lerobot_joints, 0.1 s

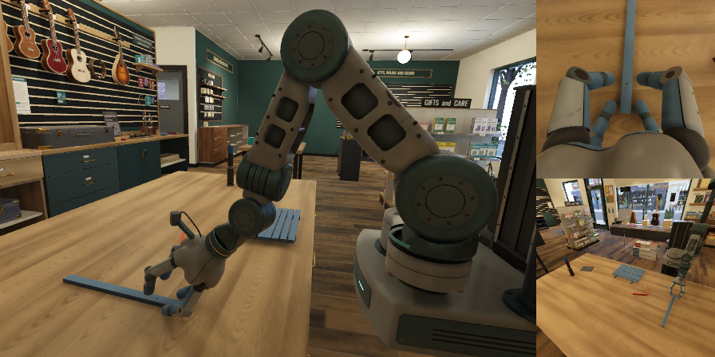R joints -75 88 36 131 -7 -31 124, 561 96 37, 69 -5 -72, -55 -68 -49, 56, tips 0 -37 157, 38 0 157, 0 38 157, -38 0 157. Torso joints 554. Base. Camera 277 583 398, 16 -96 -21, -99 -17 4
{"j1.pos": -74.8, "j2.pos": 87.6, "j3.pos": 36.1, "j4.pos": 131.0, "j5.pos": -7.5, "j6.pos": -30.6, "j7.pos": 124.3, "grip.pos": 35, "thumb_x.pos": 0.0, "thumb_y.pos": -37.0, "thumb_z.pos": 157.3, "index_x.pos": 37.5, "index_y.pos": 0.0, "index_z.pos": 157.1, "middle_x.pos": 0.0, "middle_y.pos": 37.5, "middle_z.pos": 157.4, "ring_x.pos": -37.8, "ring_y.pos": 0.0, "ring_z.pos": 157.3, "t1.pos": 553.7, "forward.pos": 0.0, "left.pos": 0.0, "turn_left.pos": 0.0}

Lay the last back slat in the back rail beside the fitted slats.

{"j1.pos": -74.5, "j2.pos": 87.2, "j3.pos": 36.7, "j4.pos": 131.0, "j5.pos": -7.5, "j6.pos": -31.2, "j7.pos": 124.3, "grip.pos": 35, "thumb_x.pos": 0.0, "thumb_y.pos": -37.2, "thumb_z.pos": 157.3, "index_x.pos": 37.2, "index_y.pos": 0.0, "index_z.pos": 156.8, "middle_x.pos": 0.0, "middle_y.pos": 37.2, "middle_z.pos": 157.4, "ring_x.pos": -38.2, "ring_y.pos": 0.0, "ring_z.pos": 157.9, "t1.pos": 568.4, "forward.pos": 0.0, "left.pos": 0.0, "turn_left.pos": 0.0}
